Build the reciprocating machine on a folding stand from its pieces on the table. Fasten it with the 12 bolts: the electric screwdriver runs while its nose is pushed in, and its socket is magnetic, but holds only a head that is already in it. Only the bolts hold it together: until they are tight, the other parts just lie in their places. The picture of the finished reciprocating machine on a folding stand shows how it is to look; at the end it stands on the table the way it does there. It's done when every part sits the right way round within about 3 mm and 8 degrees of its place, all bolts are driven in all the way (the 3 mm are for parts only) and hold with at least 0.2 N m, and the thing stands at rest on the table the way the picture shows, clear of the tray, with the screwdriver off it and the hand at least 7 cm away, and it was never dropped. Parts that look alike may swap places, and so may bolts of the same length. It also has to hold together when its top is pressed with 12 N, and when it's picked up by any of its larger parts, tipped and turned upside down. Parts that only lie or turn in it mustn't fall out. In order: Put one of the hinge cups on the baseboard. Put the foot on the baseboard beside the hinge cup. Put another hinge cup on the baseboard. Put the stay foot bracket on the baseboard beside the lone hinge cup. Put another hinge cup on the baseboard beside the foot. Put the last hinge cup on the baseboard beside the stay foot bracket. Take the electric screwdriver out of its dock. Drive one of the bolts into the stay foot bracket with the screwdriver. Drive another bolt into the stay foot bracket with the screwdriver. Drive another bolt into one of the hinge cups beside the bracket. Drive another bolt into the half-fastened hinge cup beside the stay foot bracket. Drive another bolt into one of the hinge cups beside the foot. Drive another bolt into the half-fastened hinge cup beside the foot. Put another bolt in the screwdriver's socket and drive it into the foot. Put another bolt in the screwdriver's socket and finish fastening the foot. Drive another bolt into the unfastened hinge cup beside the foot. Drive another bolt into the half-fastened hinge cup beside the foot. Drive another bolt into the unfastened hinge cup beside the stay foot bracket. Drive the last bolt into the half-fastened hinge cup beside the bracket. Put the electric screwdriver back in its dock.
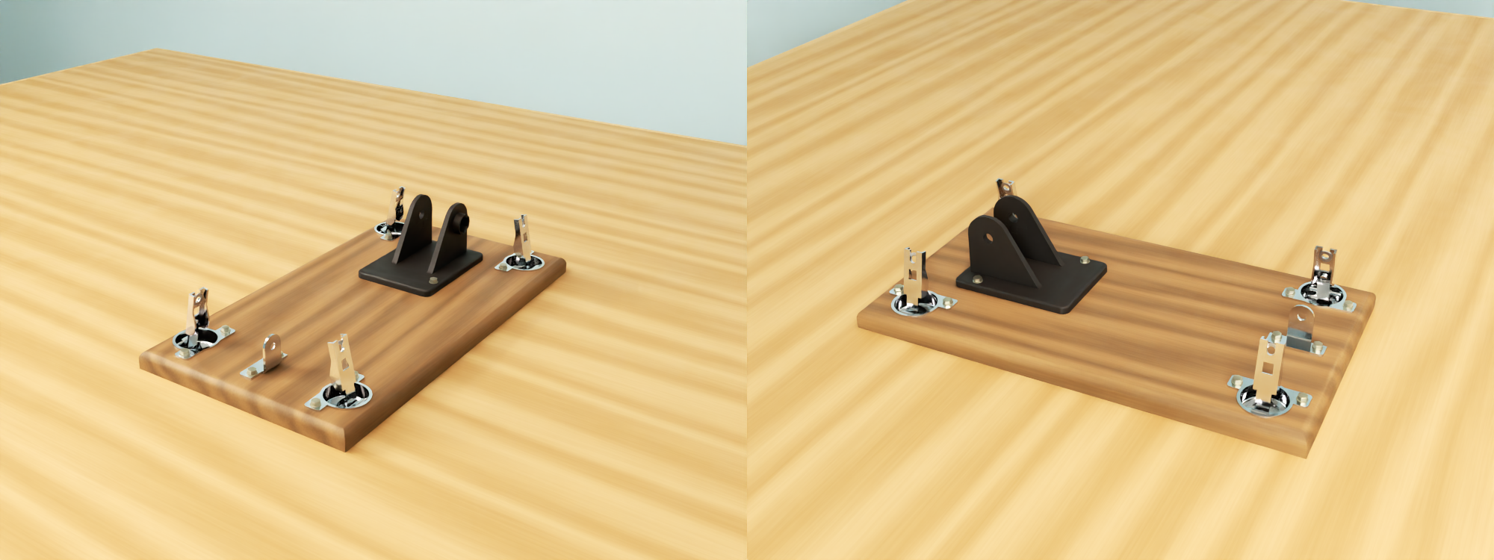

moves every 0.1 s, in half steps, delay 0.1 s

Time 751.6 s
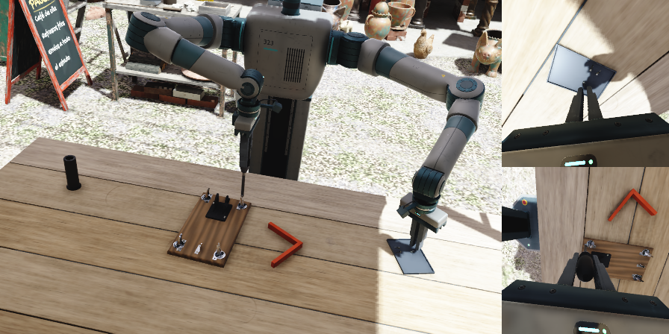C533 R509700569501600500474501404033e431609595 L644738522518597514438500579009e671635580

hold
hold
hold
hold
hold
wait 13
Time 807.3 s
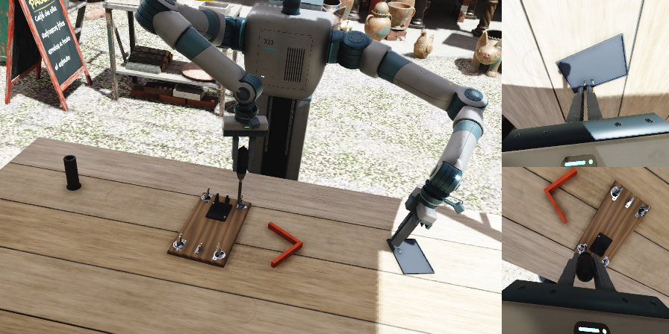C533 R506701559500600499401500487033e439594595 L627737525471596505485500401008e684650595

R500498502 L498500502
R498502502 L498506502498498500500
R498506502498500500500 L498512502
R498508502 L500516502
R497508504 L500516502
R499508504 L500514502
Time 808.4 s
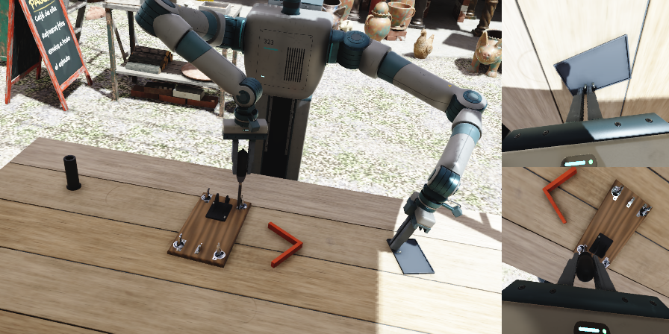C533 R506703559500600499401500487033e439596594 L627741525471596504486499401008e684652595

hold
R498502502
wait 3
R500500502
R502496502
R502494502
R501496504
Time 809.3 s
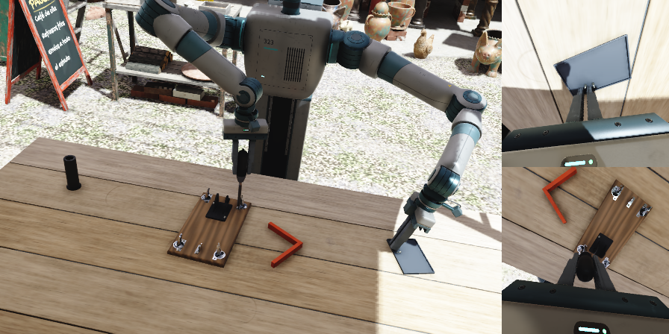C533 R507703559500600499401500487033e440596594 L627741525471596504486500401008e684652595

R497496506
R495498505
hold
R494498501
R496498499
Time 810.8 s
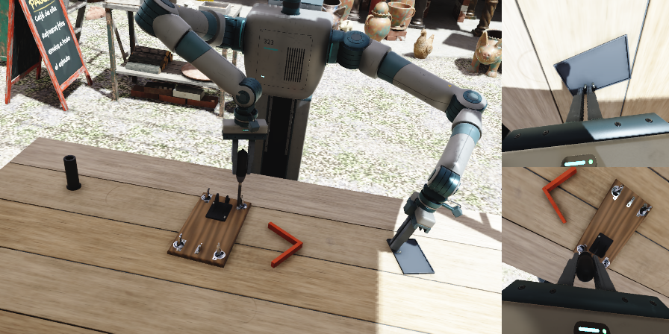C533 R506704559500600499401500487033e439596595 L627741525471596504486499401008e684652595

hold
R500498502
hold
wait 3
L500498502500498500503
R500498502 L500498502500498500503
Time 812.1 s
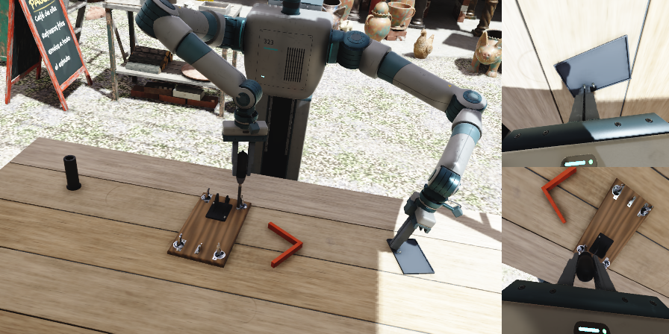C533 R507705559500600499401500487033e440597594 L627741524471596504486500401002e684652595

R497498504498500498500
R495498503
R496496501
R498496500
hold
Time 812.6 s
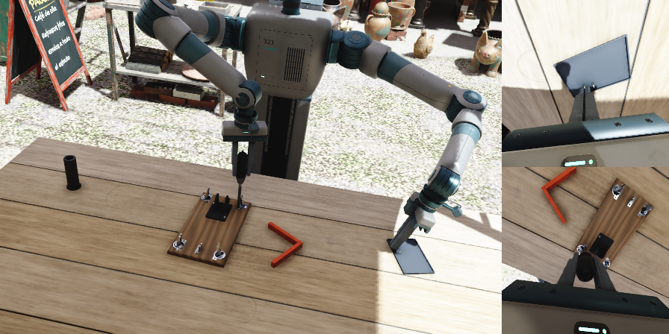C533 R506705559500600499401500487033e439597594 L627741524471596504486500401002e684652595

R502498500
R502498502
hold
hold
hold
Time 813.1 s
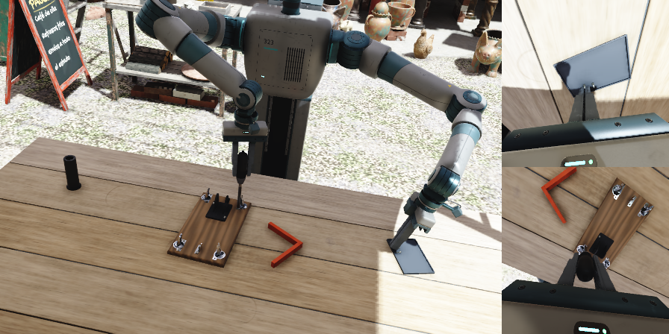C533 R506705559500600499401500487033e440597594 L627741524471596504486500401002e684652595

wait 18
R500502502 L500492502
R500504502 L497482504
R500508502 L493468505498504500500
R498510502 L487456506494510501500
R498510502 L474448507487520502500
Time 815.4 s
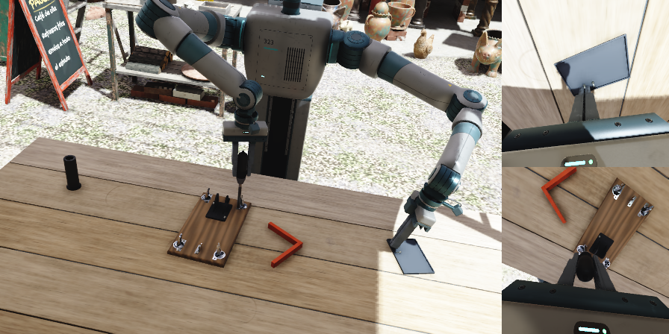C533 R507705559500600499401500487033e440597594 L627739525471596503485499401002e684651596

L462446507481528502500
R500508502 L451450509479536502500e506482501
Re505504497 L445456510475542501500
L441466511475544501500
R500506502 L437476512473544501500
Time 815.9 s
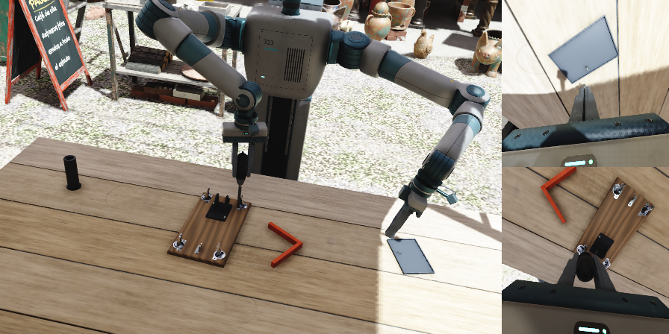C533 R506706559500600499401500487033e440598594 L619730526470595497465486407002e686647597

R500508502 L434484514473544501500
L432488515471544501500
L430490515472544499500
R500508500 L430492515472544499500
L428492514472544497500
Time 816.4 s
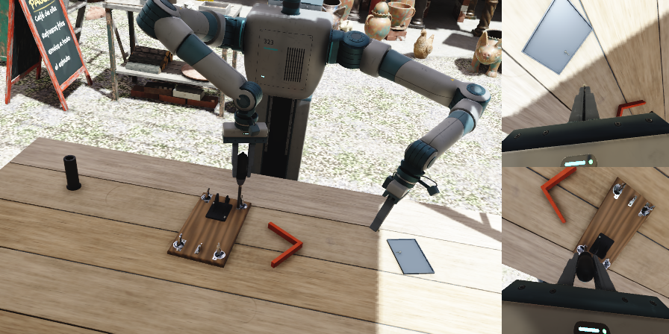C533 R506706559500600499401500487033e440597593 L606727528468594489439471426002e685647596

L428490514472544497500
R500508502 L426488514473542495500
L428488516471542494500
L428488516471542494500
R500508502 L428490516471542494500
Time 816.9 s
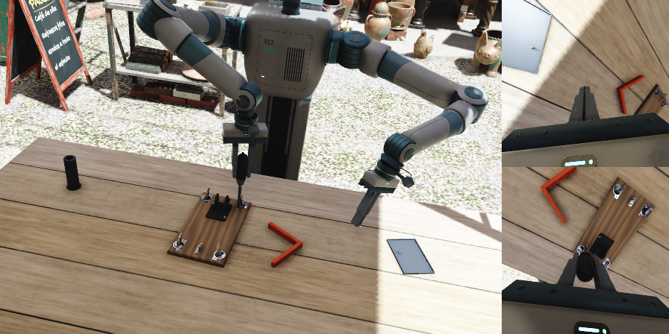C533 R506706559500600499401500487033e440598593 L593726531467592480420462453002e683649593

L428492514471542492500
L428492514471542490500
L428492514471542490500
R500508502 L430492515472542488500
L432492513470542488500
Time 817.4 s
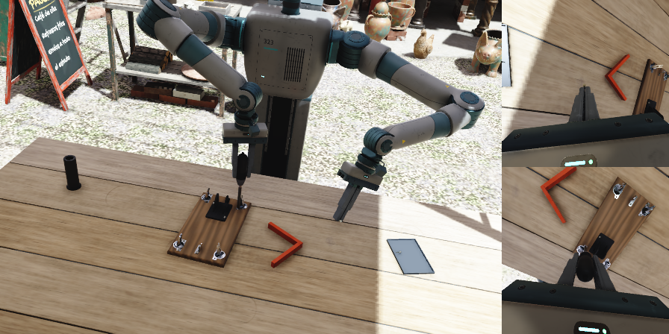C533 R506707559500600499401500487033e440598593 L579724534465590472409461486002e677652588

R500508502 L432490513470542486500
L432490515470540486500e459506461
R500508502 L430488515470540486500
L428490516470540486500
L428490516471540484500
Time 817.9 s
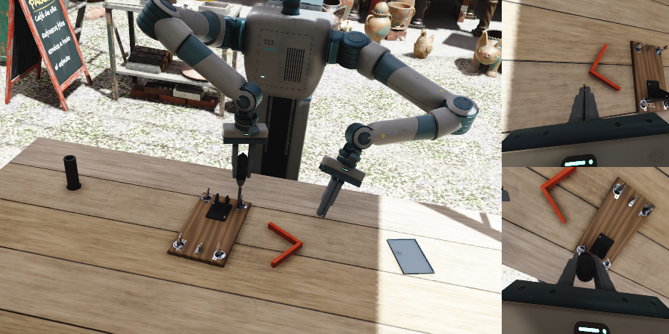C533 R507707559500600499401500487033e440598593 L566723536465586464407470519002e670653581

L428492516471540484500
L428492516471538482500
L428492516469538482500
L428490514469538480500
L430488515471536480500
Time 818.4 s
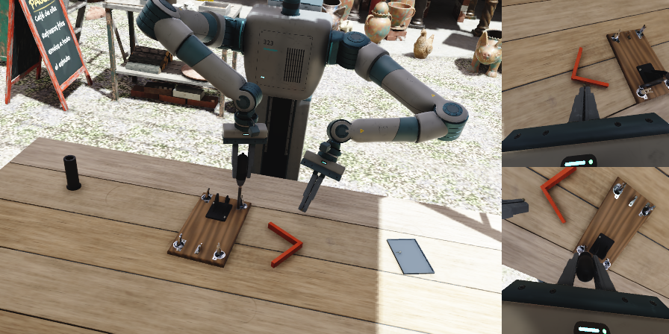C533 R507707559500600499401500487033e440598593 L552722539464583456413487548002e658655573

L434488516473534481500
L446490514476528485500
L459492510482522488500
L476496508487514491500
hold
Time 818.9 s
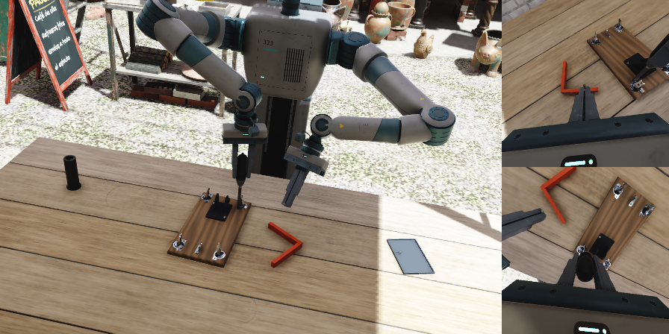C533 R506707559500600499401500487033e440598593 L541720541464579451424506565002e648655567

hold
hold
hold
hold
R500500502
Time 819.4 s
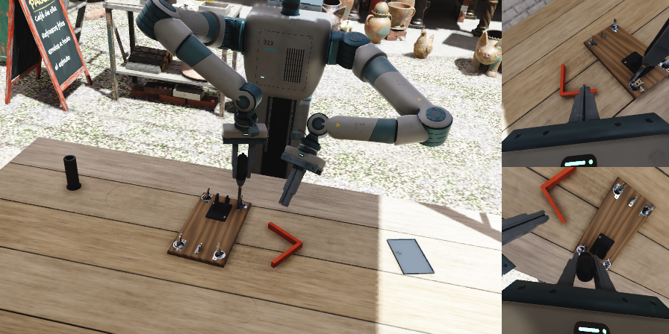C533 R506707559500600499401500487033e440598593 L540720542464579450426508566002e647655567

R500494502
hold
R500496502
hold
hold
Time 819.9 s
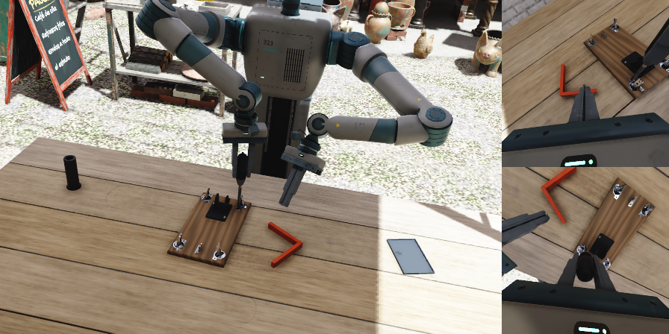C533 R506706559500600499401500487033e440598594 L540720542464579450426508566002e648655567

hold
hold
hold
L498498502
hold
R500498502
L500498502
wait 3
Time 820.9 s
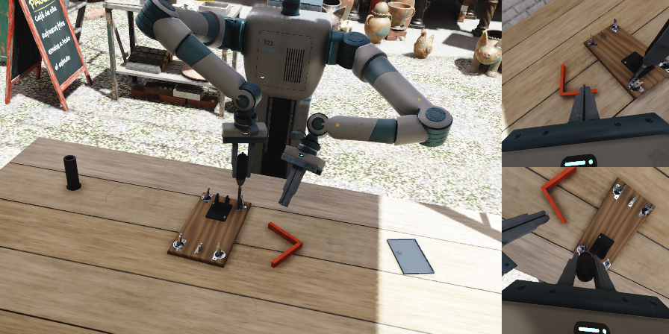C533 R506706559500600499401500487033e440598594 L540720541464579450426508566002e647655566

hold
hold
hold
hold
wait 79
R498498498502500498500
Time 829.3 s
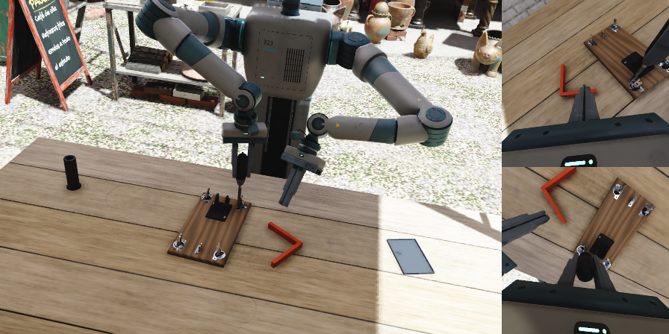C533 R506706559500600499401500487033e440598594 L540720541464579450426508566002e647655567

R498498491507500497500
R494500478515500495500
R492502468522500494500
R489504463526500491500
R489504461528500491500
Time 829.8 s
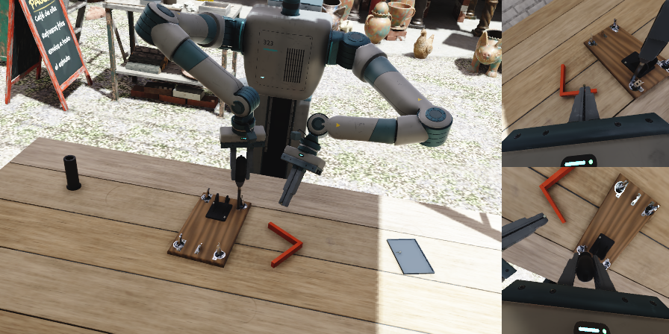C533 R505707555503599512401505487033e440604592 L540720541464579450426508566002e647655567

R489506461526502491500
R489508461528502491500
R489510463528500491500
R489510463528500491500
R490508467524500490500
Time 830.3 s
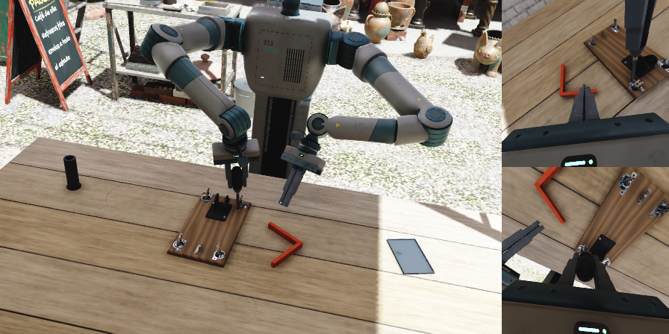C533 R503708547510593534401514490033e445617586 L540720541464579450426508566002e647655566

R491502472520500492500
R493480474513500494500
R494458480
R499432475505502497500
R505416473501502494500
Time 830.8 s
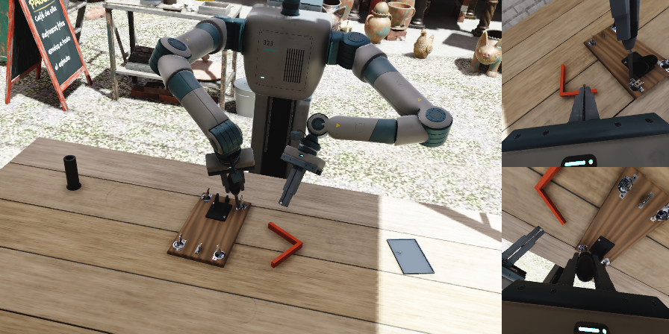C533 R502705542513589544402519492033e451622584 L540720541464579450426508566002e647655566

R521410465498506489500
R536412462495510483500e532476494
R550420455494512478500 Le500500500
R559428448494514476500
R567438448493514474500
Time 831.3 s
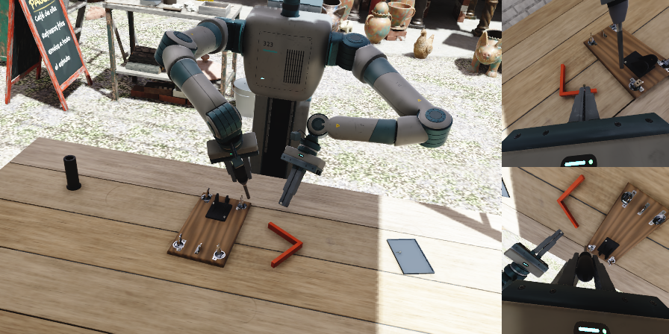C533 R509688533525588540404529497033e456616583 L540720541464579450426508566002e647655566

R570454453493514474500
R566476466494512478500
R559496479495508483500
R544510494496506489500
R528516503
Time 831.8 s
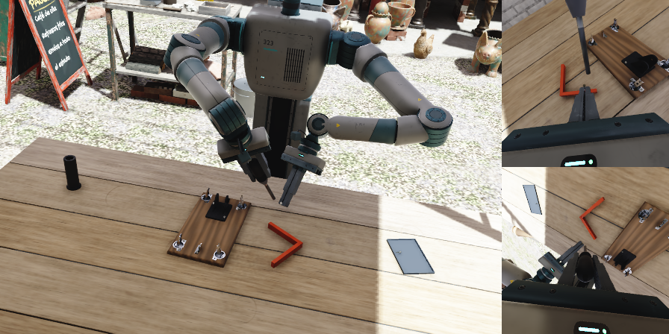C533 R521684526540585535409541503033e461618581 L540720541464579450426508566002e647655567

R513512507
R505508507
hold
R499498504
hold
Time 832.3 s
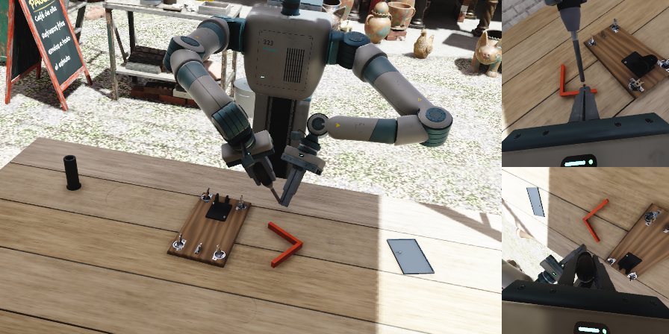C533 R523687526541585534410543503033e460620581 L540720541464579450426508566002e647655567

hold
R497496504502500500500
hold
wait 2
R499496504
hold
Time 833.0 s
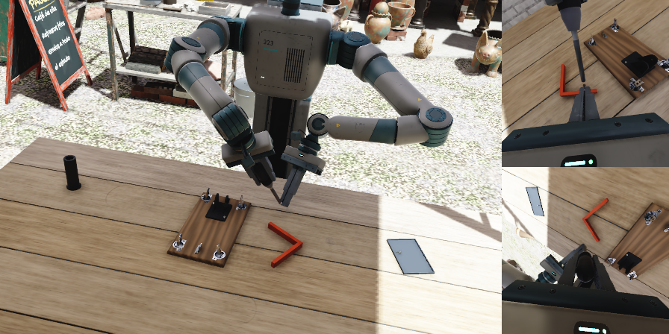C533 R523687526541584535409542504033e461620581 L540720541464579450426508566002e647655567

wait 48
R499498506
R502502509498500500500
R504506509
R504508509
R504506509
R504502509
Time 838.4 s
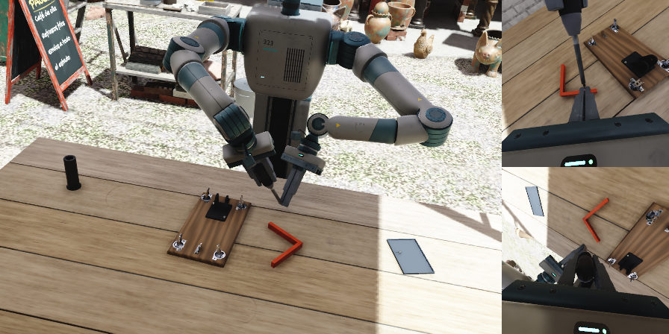C533 R524688527541585534409542503033e460620581 L540720541464579450426508566002e647655567

R502498509
R502496509
R502496509500500500500
R504496509
R508492512495500505500
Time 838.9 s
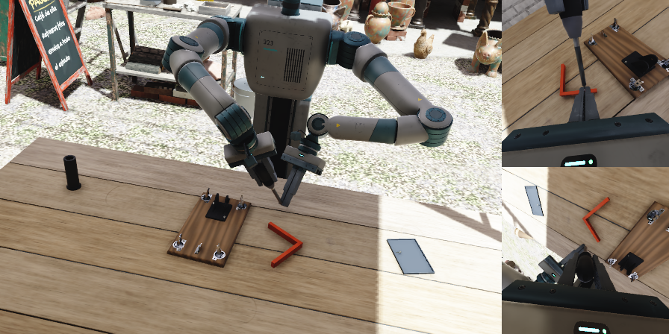C533 R525688528540585534409542503033e459619581 L540720542464579450425508566002e647655567

R514486521485502513500 L498496502
R515482527480502517500
R512486523483502513500
R505492515
hold
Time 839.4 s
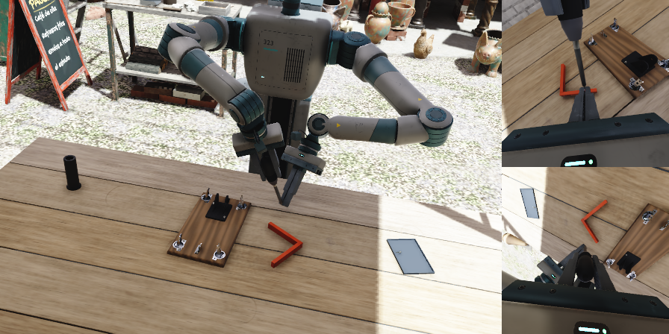C533 R527686531533591524406534500033e456611584 L540720542464579450426508566002e647655567

hold
hold
hold
hold
hold
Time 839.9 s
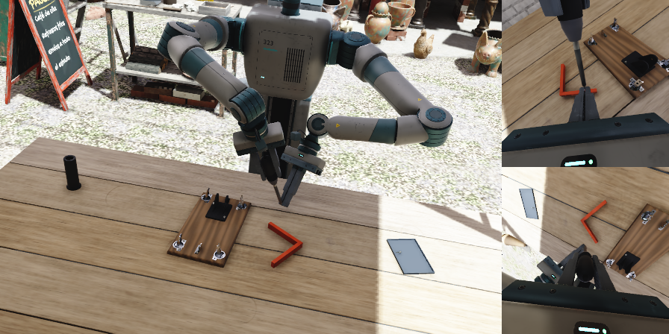C533 R527686531533591524406533500033e456610584 L540720542464579450426508566002e647655566

R499498504500498498500
R499498504490468490500
R499498504476428479500
R499498504463394470500
R499498504456374463500
R497500504454368463500
